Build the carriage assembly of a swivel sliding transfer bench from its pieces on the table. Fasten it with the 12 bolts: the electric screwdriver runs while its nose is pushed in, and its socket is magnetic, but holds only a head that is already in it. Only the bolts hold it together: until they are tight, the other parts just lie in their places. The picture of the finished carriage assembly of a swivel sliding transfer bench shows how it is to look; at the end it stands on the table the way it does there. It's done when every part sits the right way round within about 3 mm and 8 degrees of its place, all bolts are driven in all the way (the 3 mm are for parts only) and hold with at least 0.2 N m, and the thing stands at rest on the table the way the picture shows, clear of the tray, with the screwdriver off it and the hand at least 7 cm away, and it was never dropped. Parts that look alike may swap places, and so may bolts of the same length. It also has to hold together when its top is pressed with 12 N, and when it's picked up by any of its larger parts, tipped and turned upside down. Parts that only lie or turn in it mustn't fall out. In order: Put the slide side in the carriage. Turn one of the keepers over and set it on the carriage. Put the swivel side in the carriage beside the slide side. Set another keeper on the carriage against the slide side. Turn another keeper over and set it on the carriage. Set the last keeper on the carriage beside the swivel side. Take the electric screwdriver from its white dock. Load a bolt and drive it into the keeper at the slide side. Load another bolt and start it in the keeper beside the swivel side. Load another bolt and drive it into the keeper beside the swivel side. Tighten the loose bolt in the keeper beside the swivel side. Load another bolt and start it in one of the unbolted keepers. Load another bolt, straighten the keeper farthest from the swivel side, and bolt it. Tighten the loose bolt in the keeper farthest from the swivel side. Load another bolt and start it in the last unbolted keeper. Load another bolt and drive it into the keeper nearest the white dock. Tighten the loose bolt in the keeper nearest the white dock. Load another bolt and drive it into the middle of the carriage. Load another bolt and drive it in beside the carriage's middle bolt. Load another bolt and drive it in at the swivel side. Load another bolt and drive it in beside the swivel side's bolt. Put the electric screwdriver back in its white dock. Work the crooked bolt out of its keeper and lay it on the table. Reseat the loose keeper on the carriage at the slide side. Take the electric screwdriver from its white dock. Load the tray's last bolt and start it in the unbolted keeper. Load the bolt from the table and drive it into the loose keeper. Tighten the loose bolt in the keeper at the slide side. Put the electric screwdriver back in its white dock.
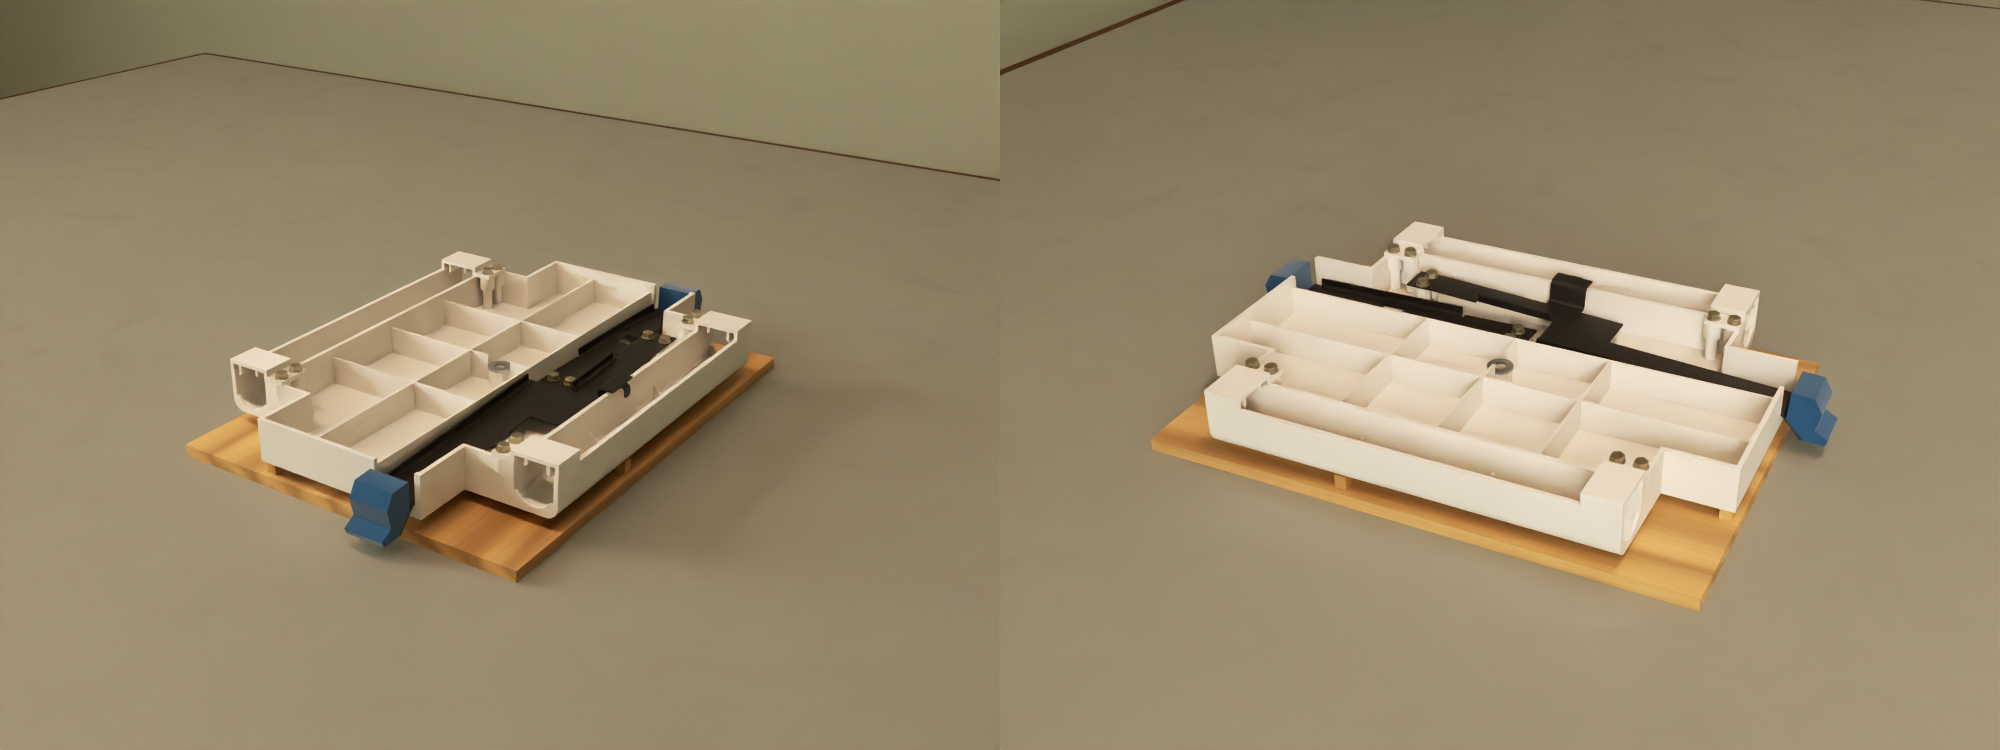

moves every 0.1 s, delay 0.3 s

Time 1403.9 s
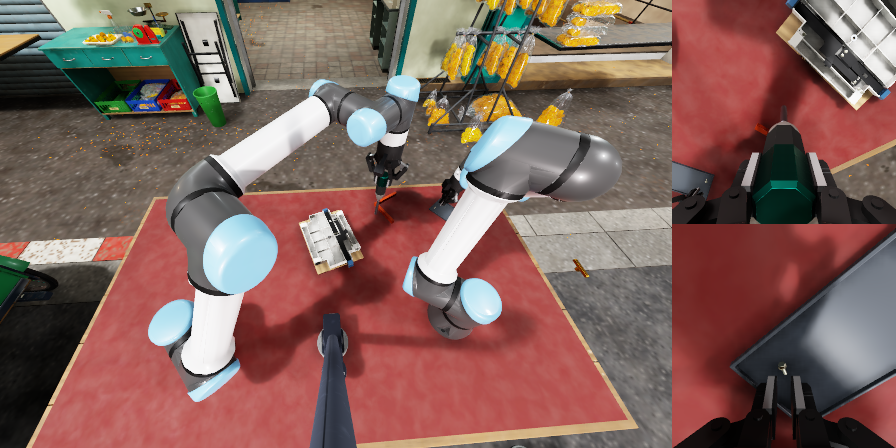C557 R627708417486599498513500401013 L540638383501600498411501545033

R500500500501492501500
R500500500500496501500
R500500500500499500500
hold
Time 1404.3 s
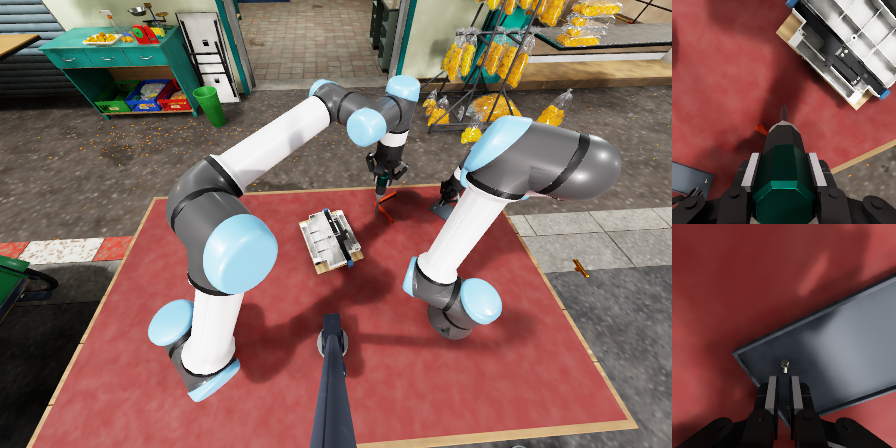C557 R627708417485599496528500404008 L540638383501600498411501545033

hold
hold
hold
hold
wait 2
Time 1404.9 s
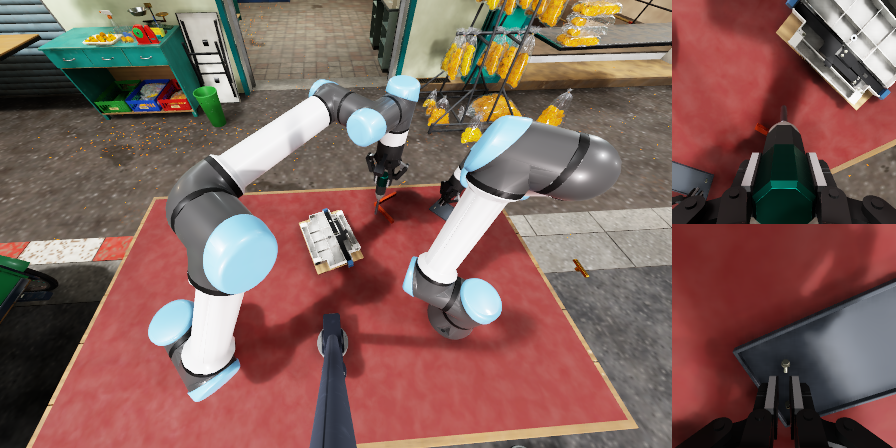C557 R626708417486599496529500404008 L540638383501600498411501545033

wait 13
R500501500
R501503499500499501500
R501504499
R500505499
R500505500
R500504500
R500502500
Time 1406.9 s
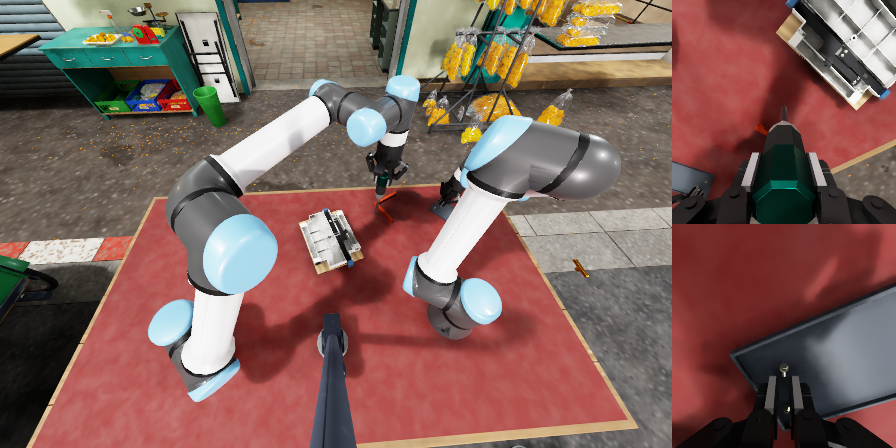C557 R627710416485599496530501404008 L540638383501600498411501545033

R500503500
hold
R500503500500500500491
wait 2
R500502500
hold
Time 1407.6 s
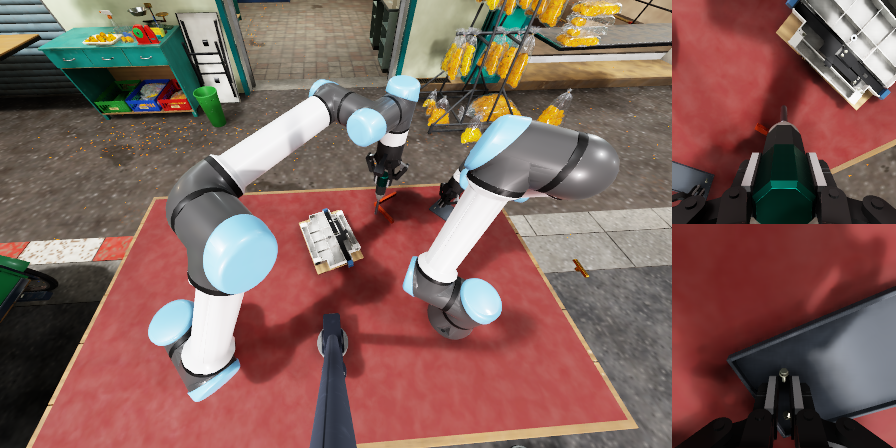C557 R627711417485599496530501404008 L540638383501600498411501545033

hold
hold
hold
hold
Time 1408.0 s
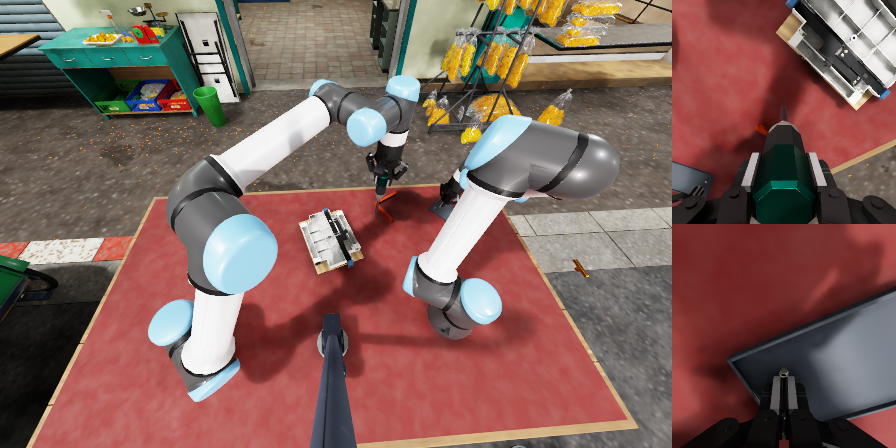C557 R627711417485599496530501404002 L540638383501600498411501545033

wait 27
R499499500
R499492500
R498481500499501501500
R496470499498502500500
R492470497495506500500
R486479496492511500500
R482489495490514500500
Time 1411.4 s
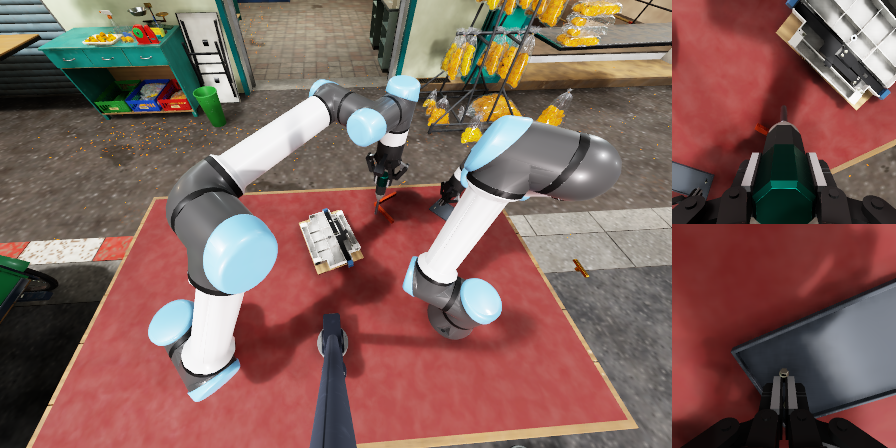C557 R626703416484599495528500404002 L540638383501600498411501545033

R481495494489515499500
R481497494489515499500
R481499494489515500500
R481499495489515500500
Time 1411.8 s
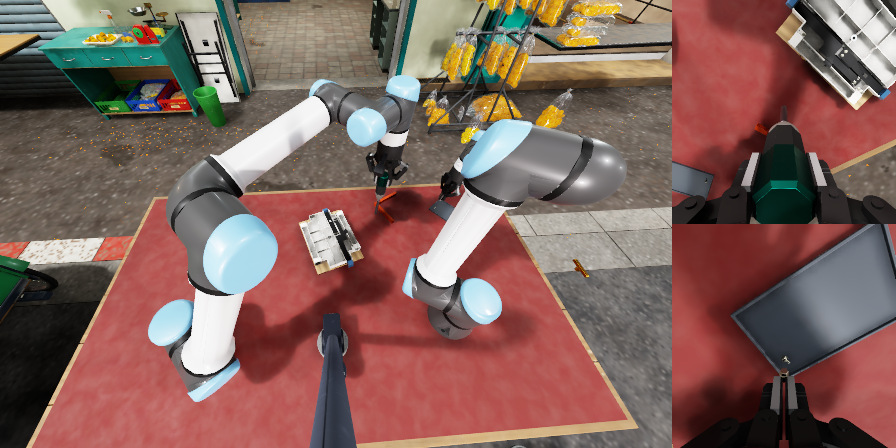C557 R620697415483598487512489401002 L540638383501600498411501545033

R480499495489515499500
R480498495490515499500
R481498494489516499500
R481498494489515498500
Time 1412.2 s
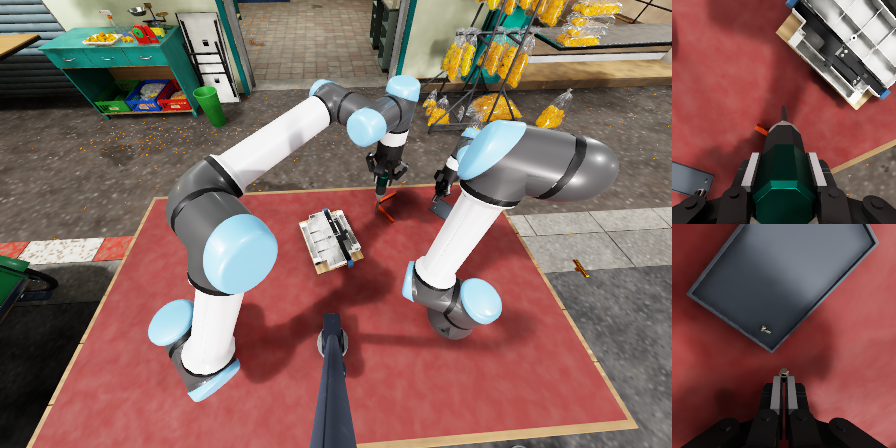C557 R611696412480595475489473404002 L540638383501600498411501545033

R480498495489514497500
R480498495489514497500
R481498494489514497500
R480498494488514496500
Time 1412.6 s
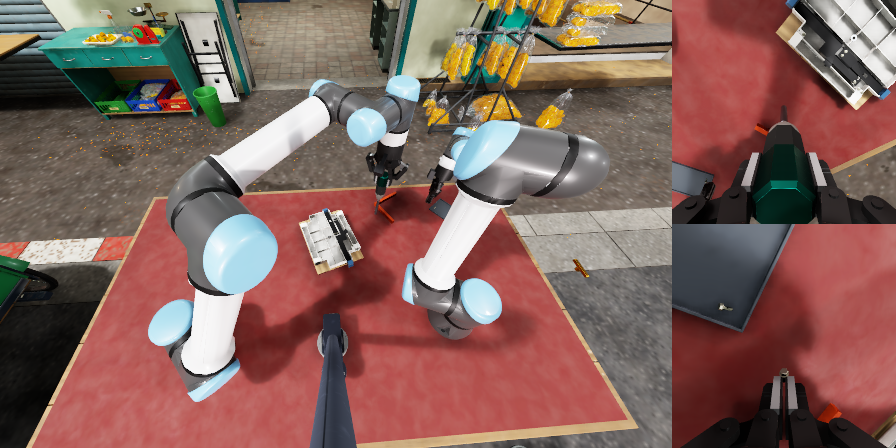C557 R602695410476591465467459415002 L540638383501600498411501545033

R480498495488514496500
R481498495488513496500
R481498494488513495500
R480498494488513494500
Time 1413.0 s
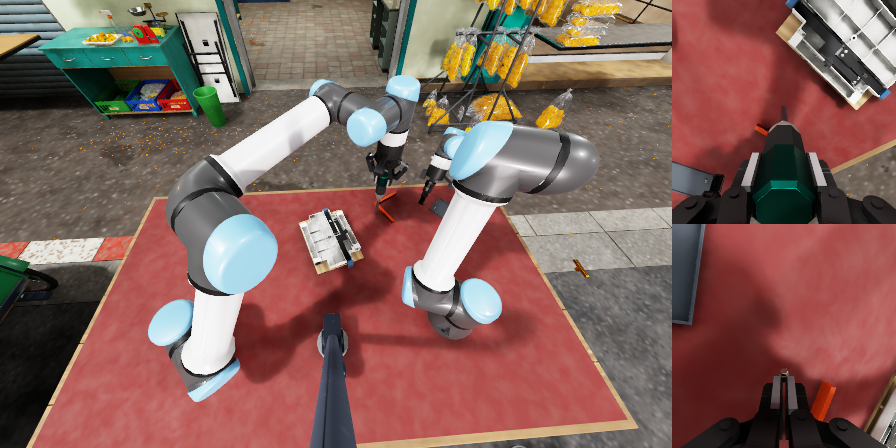C557 R593694407472584454445447436002 L540638383501600498411501545033

R480498495488513495500
R480498496488512494500
R480498495487512494500
R480498494487512493500
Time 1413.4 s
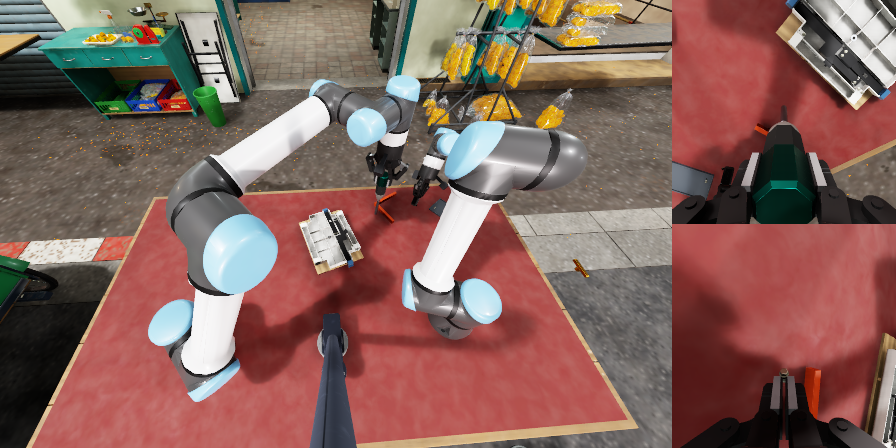C557 R584693404469578445430442458002 L540638383501600498411501545033

R481498494487512493500
R481498494488511493500
R481498495487510492500
R480497495487510492500
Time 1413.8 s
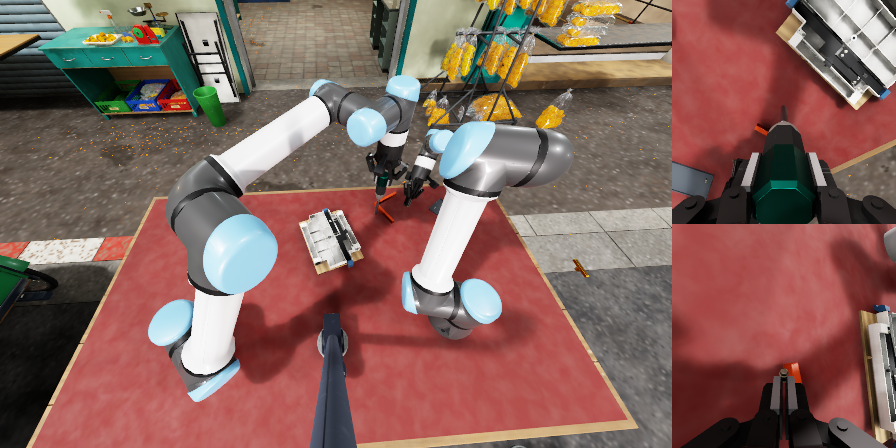C557 R576693402467570437420444480002 L540638383501600498411501545033

R480497495487510492500
R481498495487510492500
R480498496486509491500
R481498496486509490500
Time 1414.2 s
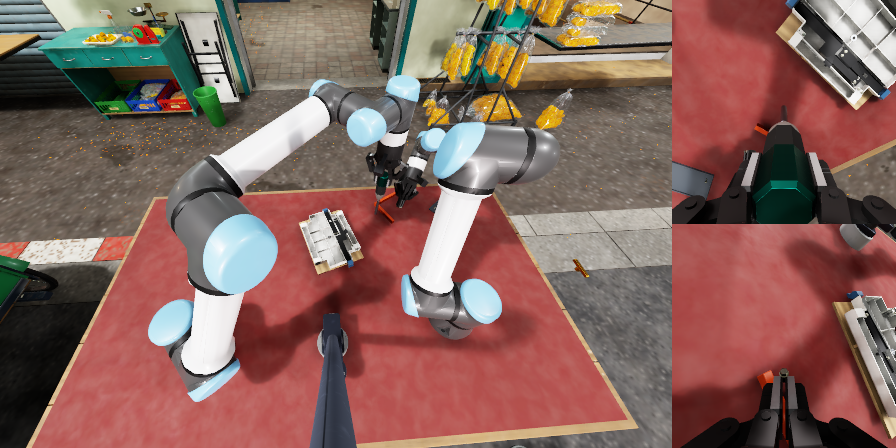C557 R568691400465562430412453503002 L540638383501600498411501545033

R481498495487508490500
R481498495487508491500
R481498496486508491500
R480498495486508491500
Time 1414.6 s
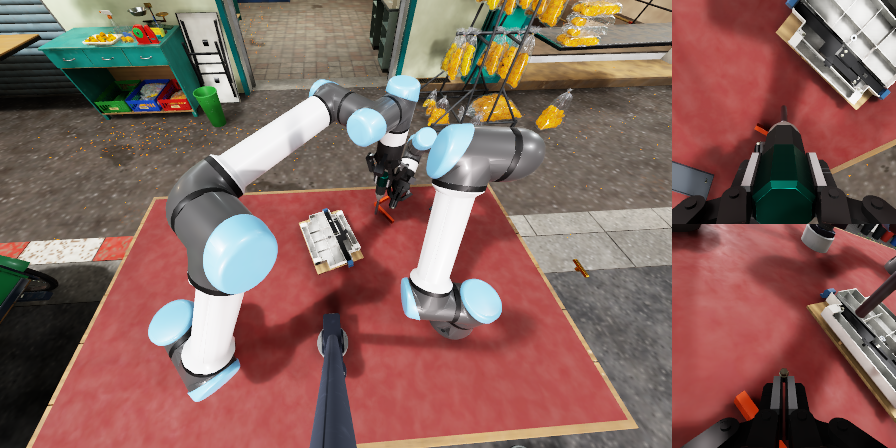C557 R559691398463552423408469524002 L540638383501600498411501545033

R479498491487508491500
R479499486489507492500
R480499479492505495500
R484499477496503498500
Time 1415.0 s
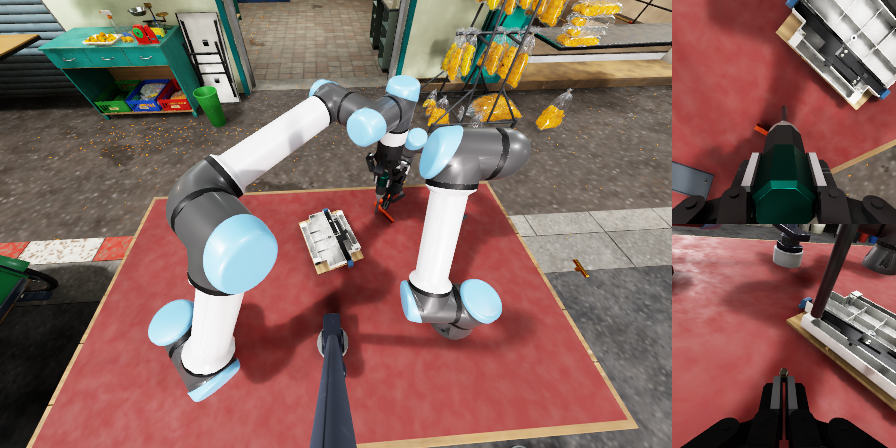C557 R550690396460541418409489539002 L540638383501600498411501545033

R488500482
R493500488
R497500495
hold
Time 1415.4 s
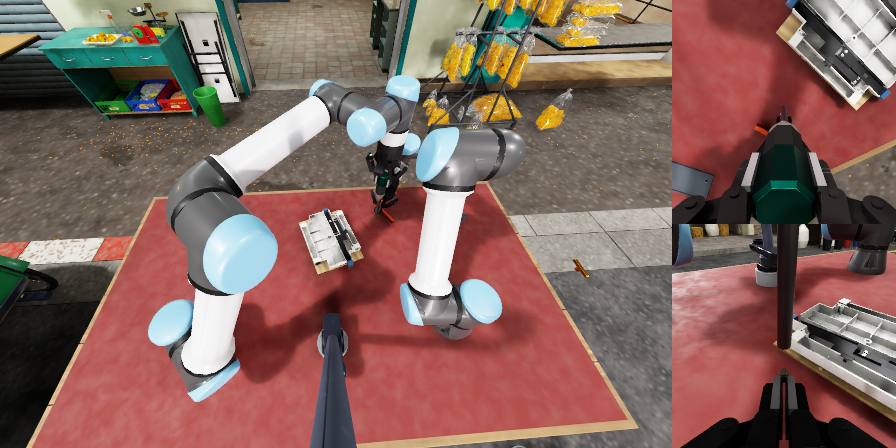C557 R542689386458535417411499545002 L540638383501600498411502545033

hold
hold
hold
hold
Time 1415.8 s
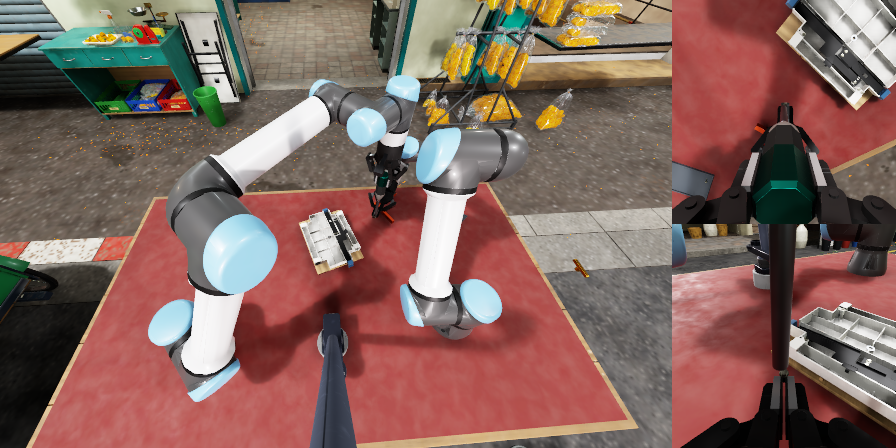C557 R541689385457536417411499545002 L540638383501600498411501545033

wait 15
L499501500
L497504499
R500499500500500499500 L497503498
hold
hold
L500500500
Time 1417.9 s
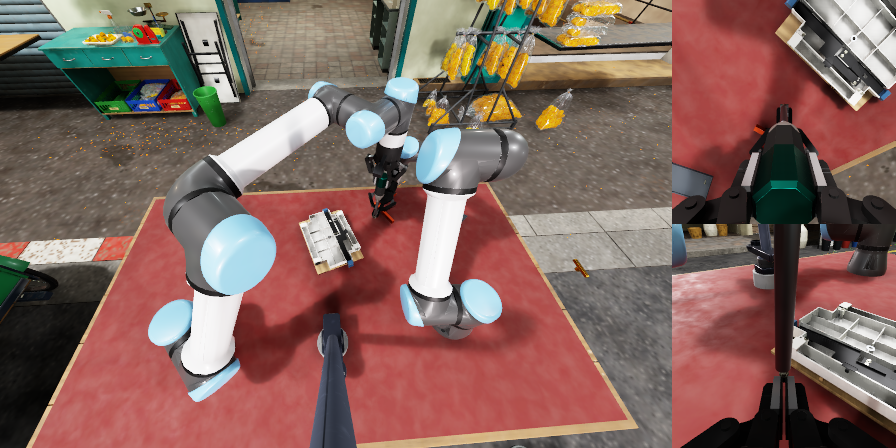C557 R541689385458536417411500545002 L539640382501600498411502545033

hold
L500500500
L500500500
hold
